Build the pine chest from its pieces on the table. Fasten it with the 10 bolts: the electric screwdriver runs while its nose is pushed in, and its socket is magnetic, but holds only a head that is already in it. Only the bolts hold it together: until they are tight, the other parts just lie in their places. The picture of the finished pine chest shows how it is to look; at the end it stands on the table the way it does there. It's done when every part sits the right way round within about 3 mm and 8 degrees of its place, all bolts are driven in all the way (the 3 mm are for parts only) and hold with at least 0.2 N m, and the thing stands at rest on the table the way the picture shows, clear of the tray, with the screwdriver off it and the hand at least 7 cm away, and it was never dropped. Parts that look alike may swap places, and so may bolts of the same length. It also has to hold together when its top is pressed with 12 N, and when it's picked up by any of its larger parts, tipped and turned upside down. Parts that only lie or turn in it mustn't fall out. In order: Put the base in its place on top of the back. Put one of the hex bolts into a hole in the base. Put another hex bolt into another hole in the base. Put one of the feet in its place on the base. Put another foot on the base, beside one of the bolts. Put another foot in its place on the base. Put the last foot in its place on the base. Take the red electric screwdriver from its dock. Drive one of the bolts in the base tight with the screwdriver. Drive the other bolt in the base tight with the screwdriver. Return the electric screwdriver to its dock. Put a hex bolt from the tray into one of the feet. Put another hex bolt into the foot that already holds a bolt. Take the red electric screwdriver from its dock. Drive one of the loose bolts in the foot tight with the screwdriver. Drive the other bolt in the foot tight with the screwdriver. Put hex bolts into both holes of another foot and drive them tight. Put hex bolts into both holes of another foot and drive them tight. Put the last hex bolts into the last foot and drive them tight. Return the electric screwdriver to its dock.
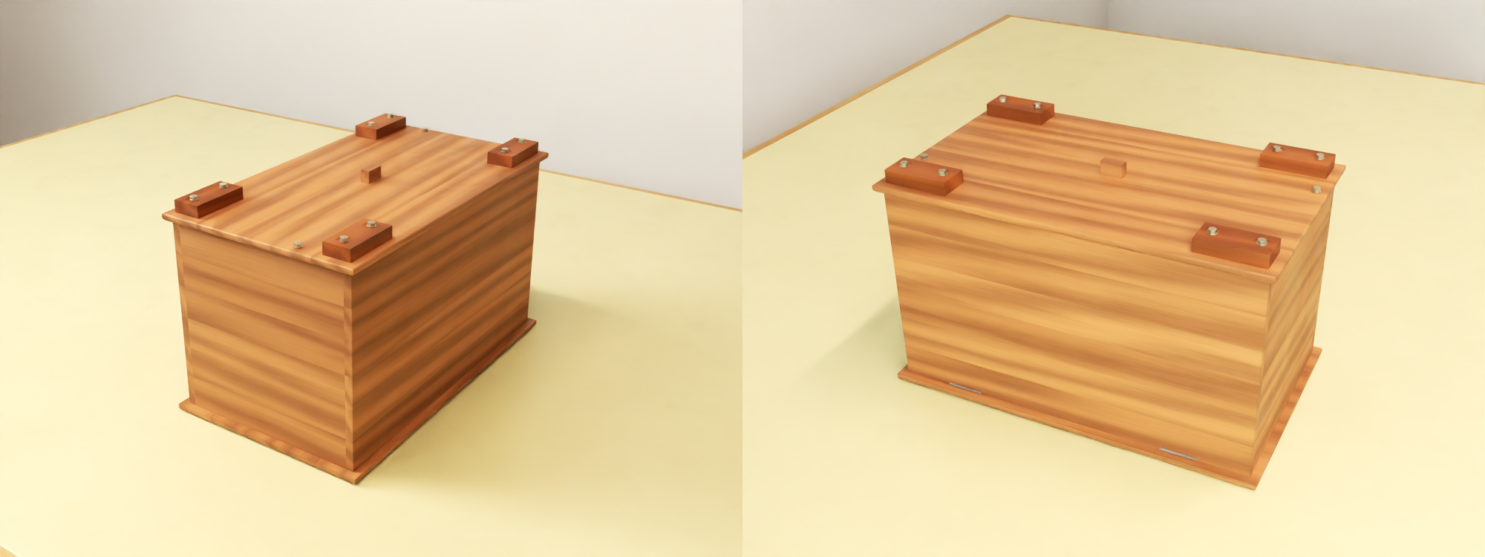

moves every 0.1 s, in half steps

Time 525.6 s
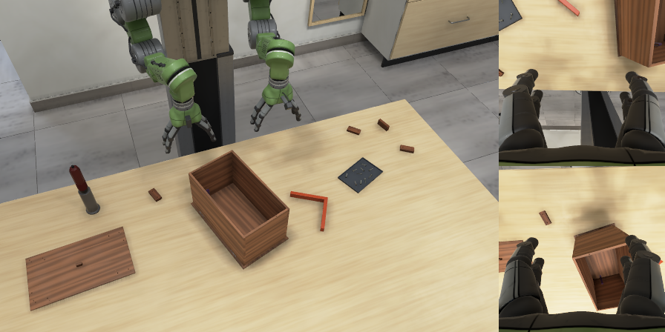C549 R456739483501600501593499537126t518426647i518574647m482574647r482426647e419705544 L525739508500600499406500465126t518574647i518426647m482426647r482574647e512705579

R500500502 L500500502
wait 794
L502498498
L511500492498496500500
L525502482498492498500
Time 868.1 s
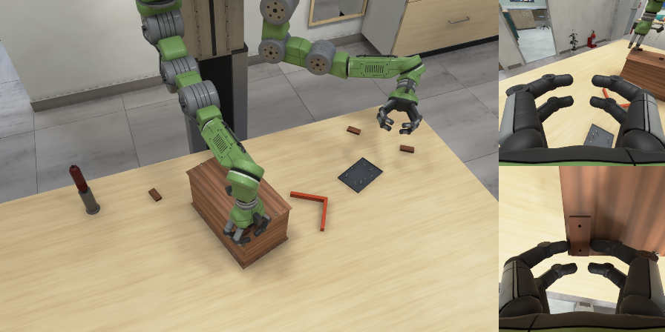C549 R504758409503600494577501564033t518474632i518522631m482518629r482482629e467697482 L618730490469525408406501533024t518520630i518480630m482480631r482520630e564723572

Rt500498499i500507499m500506501r500493501
Rt500504499i500505500
Rt500505499
Ri500501501m500501501
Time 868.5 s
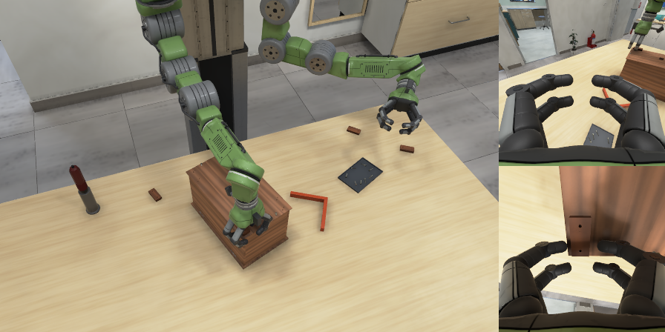C549 R504758409503600494577501564039t518474631i518529630m482524630r482476630e467697482 L618730490469525409406501533024t518520630i518480630m482480631r482520630e564723572

Ri500499501
hold
Ri500498501
Ri500497501
hold
Ri500497501
hold
Ri500498500
hold
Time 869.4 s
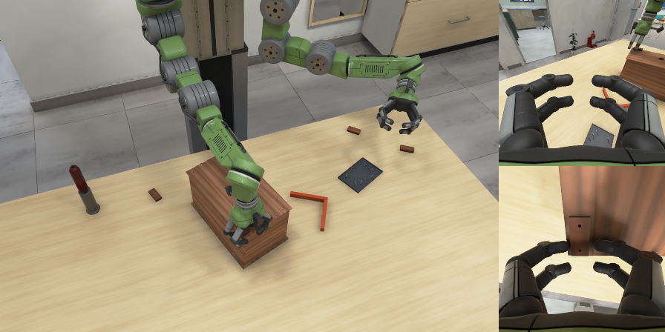C549 R504758409503600494577501564033t518475631i518525631m482525631r482476630e467697482 L618730490469525408406501533024t518520630i518480630m482480631r482520630e564723572

hold
hold
hold
hold
hold
Ri500501500
hold
hold
hold
hold
hold
Ri500501501
hold
hold
hold
hold
hold
hold
hold
hold
hold
hold
hold
hold
Ri500502501
hold
hold
hold
hold
hold
hold
hold
hold
hold
hold
hold
Ri500502502
hold
hold
Ri500502501
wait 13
Ri500502500
hold
hold
Ri500502501
hold
hold
hold
hold
hold
hold
hold
Ri500501501
hold
hold
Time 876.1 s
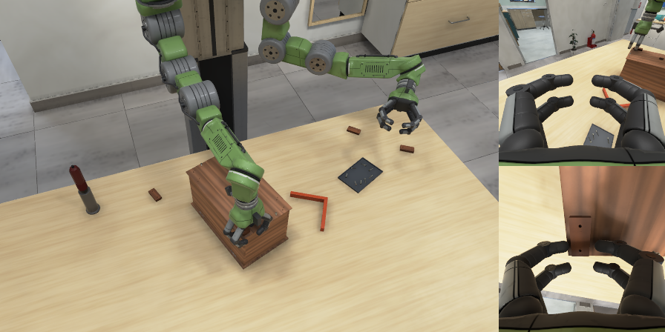C549 R504758409503600494577501564033t518475631i518525631m482525631r482476630e467697482 L618730490469525408406501533024t518520630i518480630m482480631r482520630e564723572

hold
hold
hold
hold
hold
Ri500500501
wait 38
Ri500500499
Ri500500499
Ri500500501
Ri500500501
hold
hold
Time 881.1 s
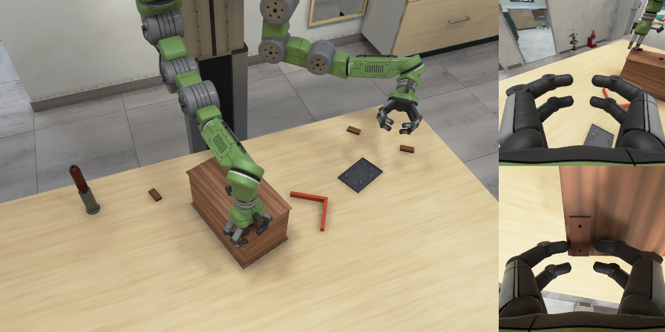C549 R504758409503600494577501564033t518475631i518525630m482525631r482476630e467697482 L618730490469525408406501533024t518520630i518480630m482480631r482520630e564723572

hold
hold
hold
hold
hold
hold
hold
hold
Ri500501501
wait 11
R496496501 L500502502502504498500
R496490501 L505506507507510497500i500499500m500499500
R494476501501504496500e496502497 L512514514513520494500t500501500r500501500
R492460499501512492500i500500499e490504496 L521524522522530487500
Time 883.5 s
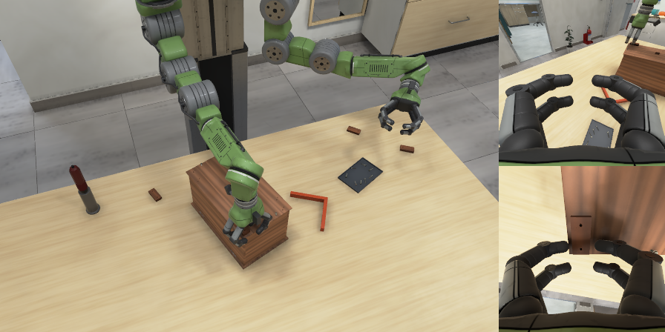C549 R504756408504600495577500563034t518475631i518525631m482525631r482476630e467697482 L619732492462530412408501540025t518521630i518480630m482480631r482520630e569720570

R483452495502522486500i500499499 L532536530532540481500t500502500i500498500m500498500r500502500
R475452494504534478500e468504497 L541544537538546476500t500500501i500499500m500499500r500501500e596434461
R463464492505548470500 L547552544541546470500t500503500i500497500m500497500r500503500
R454476486508556465500 L549558547538544468500t500500501i500499500m500499500r500501500
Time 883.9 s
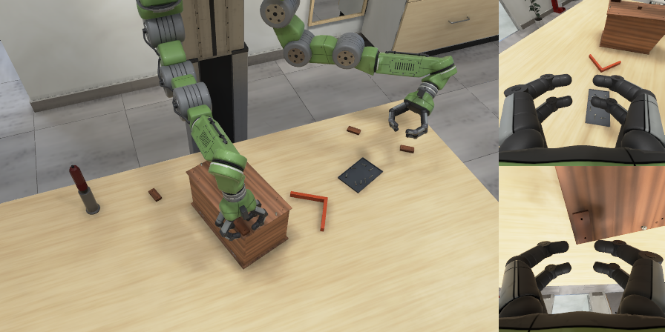C549 R501748407514599494587490548033t518475631i518525631m482525631r482476630e461699482 L626742498447552433423502563027t518522631i518478630m482478631r482522631e588708563

R446484481510560461500e441520502 L549558549532544465500t500503500i500497500m500497500r500503500
R440498482513562460500 L546566552528542464500t500500499i500499500m500500499r500499500
R436508481512562461500 L547568550526540464500t500503500i500497500m500497500r500502500e532502475
R433508479512560461500 L550566551523538461500t500502500r500502500e522502477
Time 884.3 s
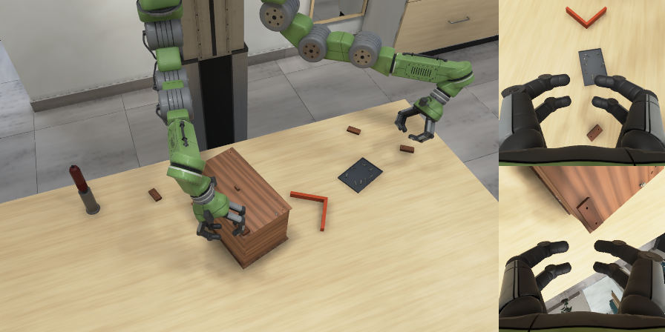C549 R489746402540591488592460500033t518475631i518524630m482525631r482476630e448705485 L638757510447578468450501586032t518524630i518476631m482476630r482524631e599704557

R429518478515560460500e443532517 L550572551519538460500e511518484
R427518476515560460500 L548570550517540458500e498530489
R425526476515558460500 L545570550513540456500e483552495
R425532476515558460500 L545572550510542453500e467576505
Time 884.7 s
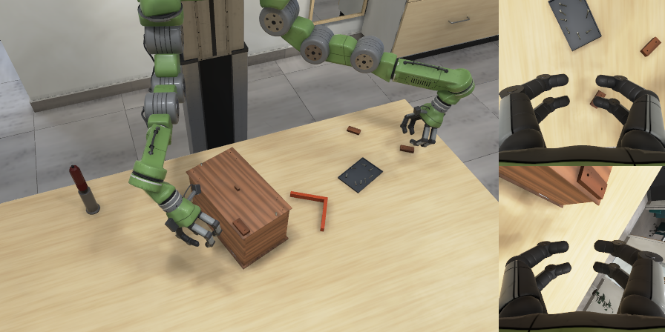C549 R475750397556579476568439459033t518475631i518524630m482525631r482476630e436712489 L649773521464593491476501597036t518526631i518474631m482474631r482526631e599709556

R425532474515558458500e456534521 L543574550506546450500
R425534474517558458500 L539574547504548450500e442608519
R425538474517556456500 L532568540502544454500e440592523
R427538476515556456500 L527554533499540459500e445572524
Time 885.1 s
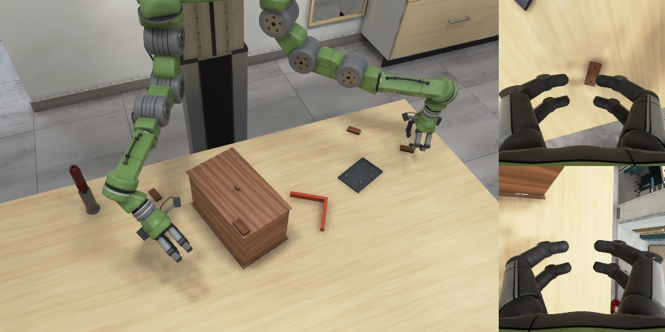C549 R460756390565564459524432431033t518475631i518524630m482525631r482476630e428719493 L658788531494600500509501600036t518526631i518474631m482474631r482526631e590728560

R427544478515556456500 L517544523497532469500
R431540477515556456500 L512526514497520479500
R435540477516554454500 L505516509498510489500e485516508
R438540480516554452500
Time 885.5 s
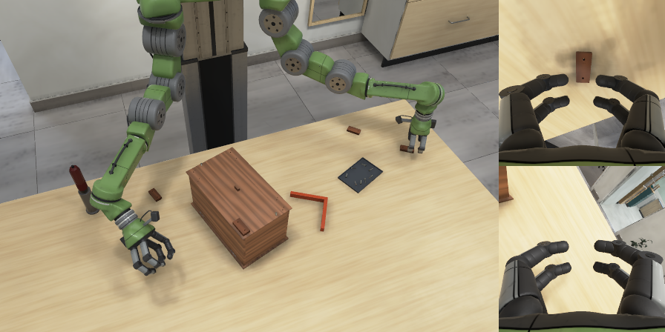C549 R445764385563549440473442424033t518475631i518524630m482525631r482476630e422726498 L661795534509600498526500597036t518526631i518474631m482474631r482526631e584736563

R444538483514554452500
R450538484512552449500 L500500500500500498500
R456532487512552449500 L500498500
R461530488512550449500
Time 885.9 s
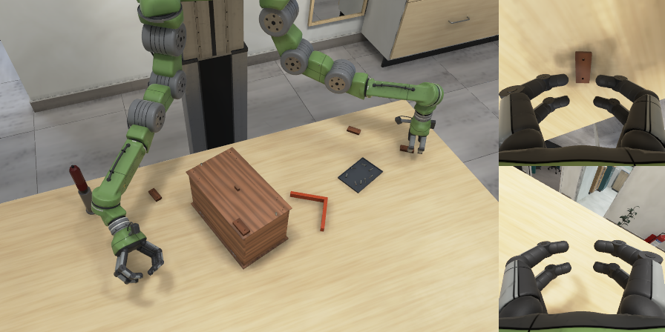C549 R435771381554537424433464435033t518475631i518524630m482525631r482476630e421732502 L661795534509600498526500597036t518526631i518474631m482474631r482526631e583736563

R469526491510546453500
R477518492507540459500
R485512495503530468500
R492506497501520480500
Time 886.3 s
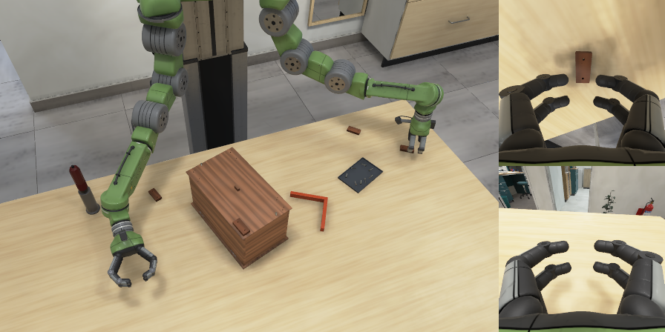C549 R427776378537527411408496460033t518475631i518524630m482525631r482476630e422736505 L661795534510600498526500597036t518526631i518474631m482474631r482526631e583737563

R496504499502510490500
hold
hold
hold
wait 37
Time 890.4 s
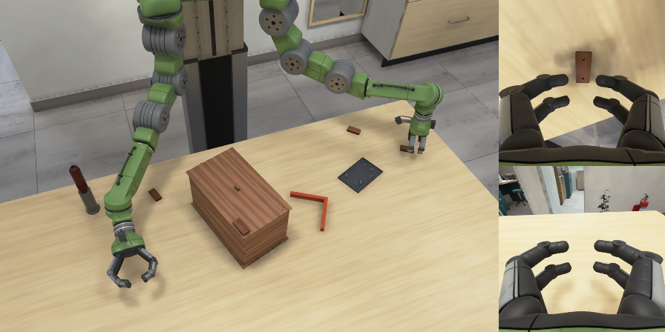C549 R427777378535526410407500464033t518475631i518524630m482525631r482476630e423736506 L661795534510600498526500597036t518526631i518474631m482474631r482526631e583737563

L498502502
L499506504
L499514504
L499522504498498500500
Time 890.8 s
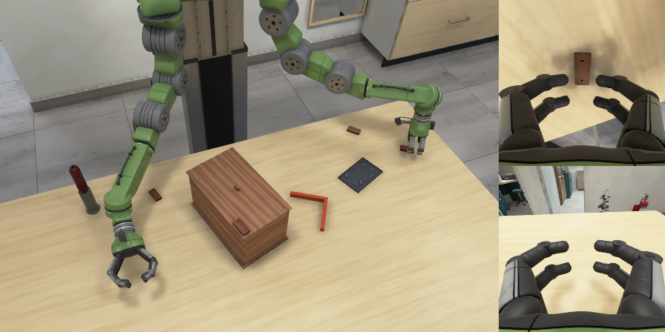C549 R427777378535526410407500464033t518475631i518524630m482525631r482476630e423736506 L661797534510600498526500597036t518526631i518474631m482474631r482526631e583737563

L500526502
L500524502
L498518502
L498512502
